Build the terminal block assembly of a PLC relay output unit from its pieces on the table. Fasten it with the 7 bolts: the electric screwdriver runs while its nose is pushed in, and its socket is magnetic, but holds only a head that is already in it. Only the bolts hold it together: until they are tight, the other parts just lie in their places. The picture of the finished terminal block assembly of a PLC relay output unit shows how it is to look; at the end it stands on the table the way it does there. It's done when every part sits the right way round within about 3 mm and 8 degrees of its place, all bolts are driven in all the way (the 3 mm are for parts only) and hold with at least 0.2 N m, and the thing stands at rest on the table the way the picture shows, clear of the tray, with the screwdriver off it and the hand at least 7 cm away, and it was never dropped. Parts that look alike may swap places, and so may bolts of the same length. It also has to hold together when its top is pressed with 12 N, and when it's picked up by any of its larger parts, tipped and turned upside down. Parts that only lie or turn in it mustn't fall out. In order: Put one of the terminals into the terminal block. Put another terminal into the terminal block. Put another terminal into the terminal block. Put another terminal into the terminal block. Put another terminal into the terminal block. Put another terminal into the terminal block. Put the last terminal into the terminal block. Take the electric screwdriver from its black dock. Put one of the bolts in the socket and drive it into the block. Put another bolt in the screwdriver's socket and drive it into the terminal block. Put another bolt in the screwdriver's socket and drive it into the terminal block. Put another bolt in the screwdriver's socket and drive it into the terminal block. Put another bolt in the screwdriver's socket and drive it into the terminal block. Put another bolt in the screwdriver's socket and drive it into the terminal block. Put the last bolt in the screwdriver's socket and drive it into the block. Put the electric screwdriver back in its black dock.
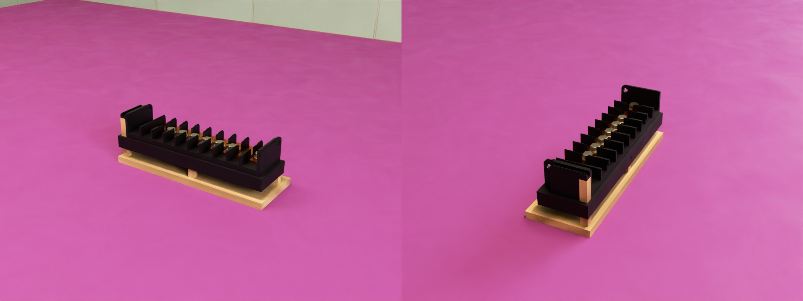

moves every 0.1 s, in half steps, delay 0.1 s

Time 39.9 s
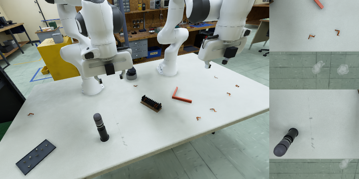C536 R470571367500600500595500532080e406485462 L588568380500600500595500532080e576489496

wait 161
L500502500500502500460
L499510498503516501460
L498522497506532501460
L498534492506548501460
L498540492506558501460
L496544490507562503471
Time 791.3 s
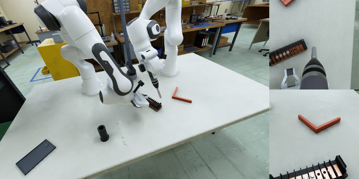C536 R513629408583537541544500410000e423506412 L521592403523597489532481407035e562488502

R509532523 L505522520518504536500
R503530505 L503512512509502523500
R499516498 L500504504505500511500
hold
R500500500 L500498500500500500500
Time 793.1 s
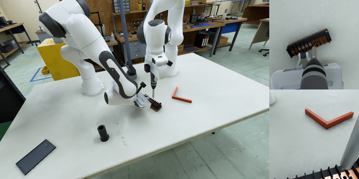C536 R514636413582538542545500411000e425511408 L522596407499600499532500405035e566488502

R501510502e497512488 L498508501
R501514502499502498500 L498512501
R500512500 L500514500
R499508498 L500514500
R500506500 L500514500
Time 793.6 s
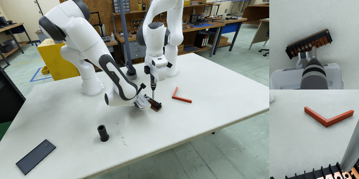C536 R514638413583538541545499410000e425514406 L522599407499600500532500405035e562488501

R500506500 L500510500
hold
hold
hold
hold
hold
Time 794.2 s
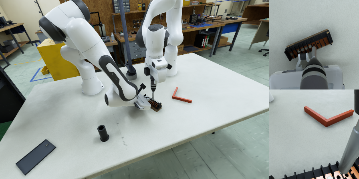C536 R514639413583537541545499411000e425514405 L522601407499600499532500405035e560489501

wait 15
L500500500
L500506500
L500512500
L500514500
L500510500
L500506500
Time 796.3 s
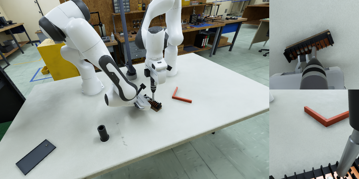C536 R514639413583537541545499411000e425514405 L522604407499600499532500405035e557489501

L500504500
L500504500
L500504500
L502504499
hold
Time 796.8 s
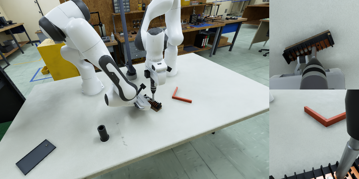C536 R514639413583537541545499411000e425514405 L522605407499600499532500405035e555490501

L500500500
L499500503
L498500501
L499500498
hold
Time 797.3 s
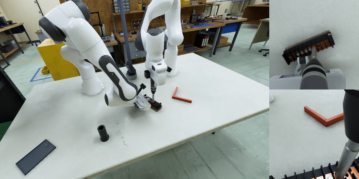C536 R514639413583537541545499411000e425514405 L522606407499600499532500405035e555490501

L502500499
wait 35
L498498501
L498500501
L500502500
hold
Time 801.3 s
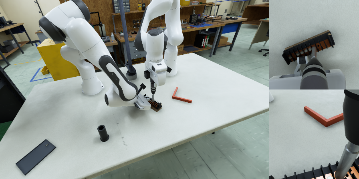C536 R514639413583537541545499411000e425514405 L522606407499600499532500405035e554490501

L500504500
hold
L500506500
L501506502e500502496
L501508502
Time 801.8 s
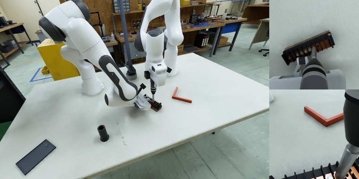C536 R514639413583537541545499411000e425514405 L522607407499600500532500405035e554490500

hold
L500508500
hold
hold
hold
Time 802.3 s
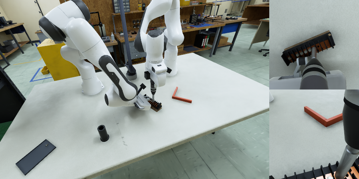C536 R514639413583537541545499411000e425514405 L522607407499600500532500405035e553490500

hold
L501506502
hold
hold
L500506500
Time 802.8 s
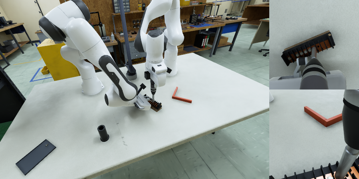C536 R514639413583537541545499411000e425514405 L522607407499600500532500405035e553490500

hold
hold
L501506502
hold
hold
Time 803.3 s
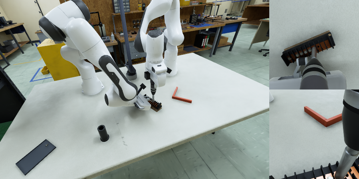C536 R514639413583537541545499411000e425514405 L522607407499600500532500405035e553490500

hold
L501506502
hold
L500506500
L500506500
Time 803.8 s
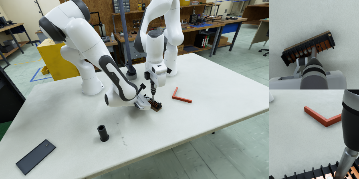C536 R514639413583537541545499411000e425514405 L522608407499600500532500405035e553491500

hold
L501506502
hold
hold
hold
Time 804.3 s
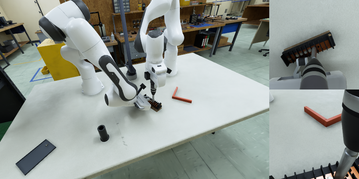C536 R514639413583537541545499411000e425514405 L522608407499600500532500405035e552491500

hold
hold
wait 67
L501502502
L501496502
L501492502
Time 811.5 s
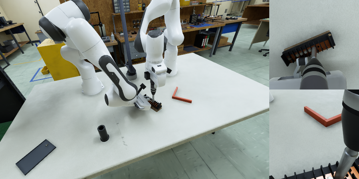C536 R514639413583537541545499411000e425514405 L522607407499600499532500405035e553490500

L501488502
L500480500
L502478499
R500494500 L502480499
R500474500 L500480500
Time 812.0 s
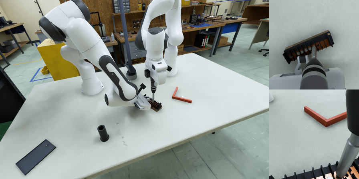C536 R514638413583537541544500410000e425513406 L522603407499600499532500405035e558489501

R496456493494496499514 L497476499
R485450479482490497510 L499470498
R471450464469482496500 L501468497500496500500
R460446447455476492500 L498466492500488500500
R451448436447472490500 L493468488500480500500
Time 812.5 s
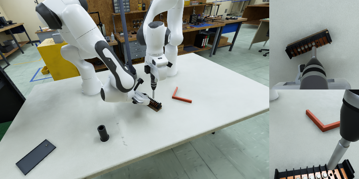C536 R509625405580544542554479419010e420501418 L522596406499600499536500407035e565488502

R446454432445468491500 L493474485500476500500
R445460433445466491500 L495480484500476500500
R441464435447464490500 L495482484500476500500
R440470436448464492500 L495482484500474500500
R439476439449464494500 L495482484500474500500
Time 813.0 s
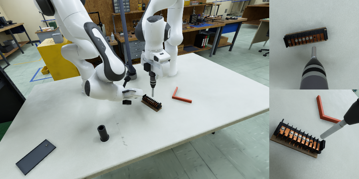C536 R492614386570560539571439465010e415494430 L520590402499600499559500419035e564488501

R437480440449462494500 L493482485500474500500
R433484440452460494500 L492482484500474500500
R429488443453458496500 L492482484500474500500
R430492447453458496500 L495482484500476500500
R428494448455456495500 L495482484498476501500e492502495
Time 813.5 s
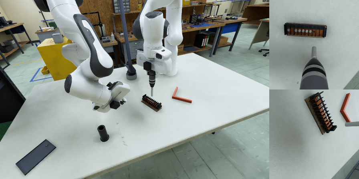C536 R475610373560572534571432518010e411491434 L519586398499600499575500434035e559489501

R425498450457456498500 L495482484500474500500
R423502451458454500500 L495480484500474500500
R422504454460452499500 L493480485500474500500
R419506456462452500500 L494482483500474500500e488504496
R418508459462450503500 L492484484500476500500
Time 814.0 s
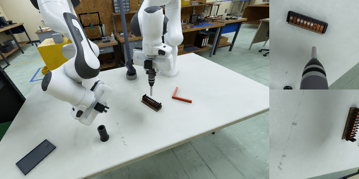C536 R454611360548583528549448570010e407491433 L517582394500600499589500454035e556490500

R418510462462448503500 L494482483500476500500
R414514464464448503500 L493482485499474498500
R412516467467448504500 L495482484499474498500
R413520469470446504500 L495482484500474500500
R413524474471446506500 L495482484500474500500
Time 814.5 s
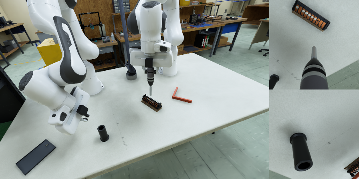C536 R431614350534592520505477597010e403492431 L515577390500600499597500477035e551491500

R412528475472444508500 L495482484500474500500
R411530477475444509500 L493482485500476500500
R409538481477444509500 L495482484500476500500
R409542486477442509500 L495482484500474500500
R411546489479442511500 L495482484500476500500e489506493
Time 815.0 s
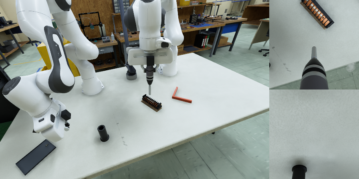C536 R407623345519597512454498589010e397494426 L514573386500600499600500502035e546493499

R410552492481442512500 L494484487500478500500
R411558494484440512500 L495486489500480500500
R411560496486442511500 L495488489500484500500
R417562499487444513500 L496490490500488500500
R427558500488452512500 L496492493500490500500
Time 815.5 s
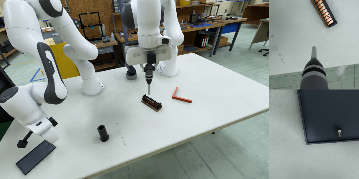C536 R383638343505600504414502550010e388501417 L513570383500600499598500519035e543495497

R446544500491464508500 L498494497500492500500
R467526499494480506500 L501494497500494500500
R487512498498492504500 L501496497
R497504499
hold
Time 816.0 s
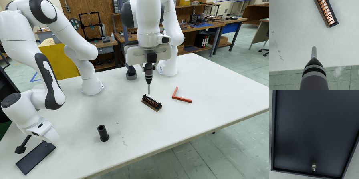C536 R375644343500600500406499533010e385505413 L512569382500600499597500523035e542495497

hold
hold
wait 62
R501504497500500500504
R498512489500502500500
R497518488
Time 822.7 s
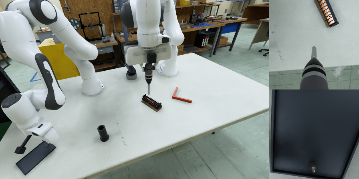C536 R375646342500600500406499534014e384506412 L513569382500600499597500523035e542495497

R498514492
R501510497
R500506500
R500504500
R500502500
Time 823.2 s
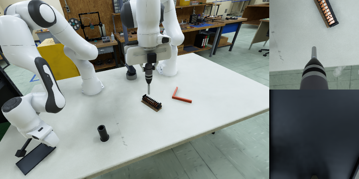C536 R375648341500600500406499534014e384508410 L513569382500600499597500523035e542495497

hold
hold
R500500500500502500494
hold
hold
R500500500500500500504
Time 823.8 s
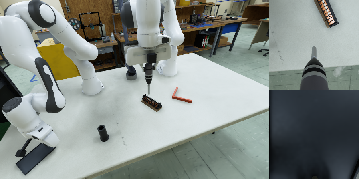C536 R375648341500600500406499535009e384508410 L513569382500600499597500523035e542495497

R499500498500500500508
R496500498
R494500494
R492500491
R492500491
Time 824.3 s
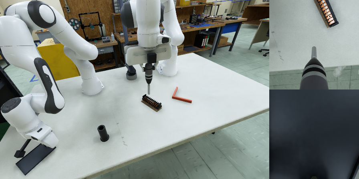C536 R373648340500600500406499535009e383508409 L513569382500600499597500523035e542495497

R493500493
R496500493
R497500495
R496498498500500500514
R497498499500500500505
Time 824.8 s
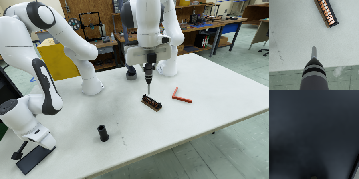C536 R372648339500600501406499535009e383509409 L513569382500600499597500523035e542495497

R499500498
hold
R500500500
R500492500
R501482502
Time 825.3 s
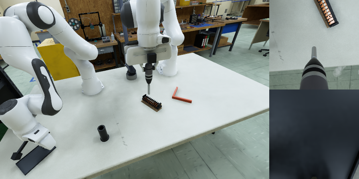C536 R372648338500600501406499535014e383509409 L513569382500600499597500523035e542495497

R501480506
R505484511503500498500
R504492510
R502496503
hold
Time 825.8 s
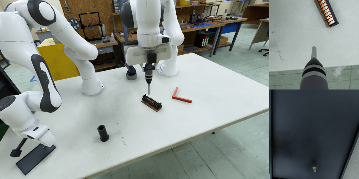C536 R373645340500600502406500535014e383506412 L513569382500600499597500523035e542495497

hold
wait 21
R500502500500498500495
R500510500500496500500
R498516501
R498516501
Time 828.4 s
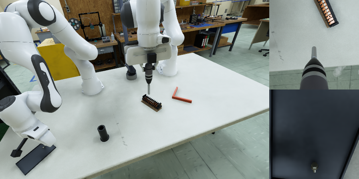C536 R373646340500600502406500533008e383507411 L513569382500600499597500523035e542495497

R499512498
R502510499
R500508500
R500506500
R500504500
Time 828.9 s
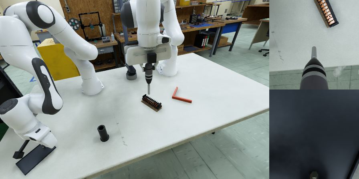C536 R373649340500600502406500533008e382509409 L513569382500600499597500523035e542495497

R500504500
hold
hold
R500500500500500500492
hold
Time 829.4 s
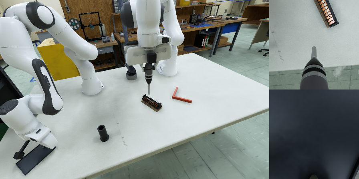C536 R372649340500600502406500533007e382509409 L513569382500600499597500523035e542495497

hold
hold
hold
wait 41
R502488499
R502466499
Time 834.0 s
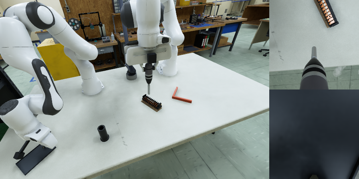C536 R373649340500600502406500533003e382509409 L513569382500600499597500523035e542495497

R508446502502506499500
R523438507504520495500
R542436512506536491500
R557434516510550489500
R567434522513558487500
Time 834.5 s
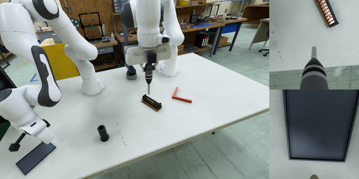C536 R381633342506600505417503556003e388499420 L513569382500600499597500523035e542495497

R570436522515560486500
R573442523518560487500
R572448521518560487500
R572452521519560488500
R570456522521560489500
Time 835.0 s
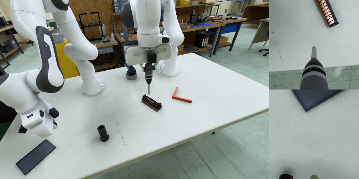C536 R399618348522597510461499592003e397492432 L513569382500600499597500523035e542495497

R572460521523558488500
R569466521526556489500
R572470521529556489500
R572474521530556491500
R571478520530554491500
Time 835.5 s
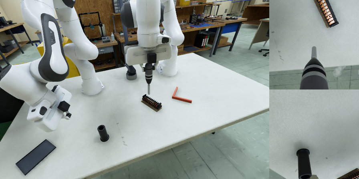C536 R418609354537591517513477597003e402489439 L513569382500600499597500523035e542495497

R571482520532554492500
R569484521535554492500
R569486521535552492500
R568488519536550494500
R569490521539550495500
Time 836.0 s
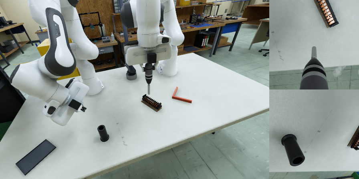C536 R437605359552582522553448567003e404488441 L513569382500600499597500523035e542495497

R569492521541548494500
R567494522542546495500
R567496522542544495500
R567498522545544496500
R568502519547542497500
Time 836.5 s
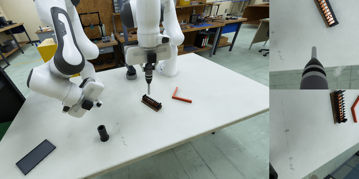C536 R457603365567569527570429508003e406489440 L513569382500600499597500523035e542495497

R567506517547540497500
R567510517548540498500
R566514520548538498500
R566520520549536500500 L500500500
R566522520551534499500 L500506500
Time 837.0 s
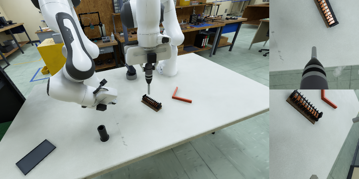C536 R475607370578555530563439451003e408491433 L513569382500600499597500523035e542495497

R565526521553534498500e499520453 L501510502
R564530519554532500500 L499512503
R565534518554530500500 L500510500
R566540520554528500500 L500512500
R565544521554526500500 L500512500
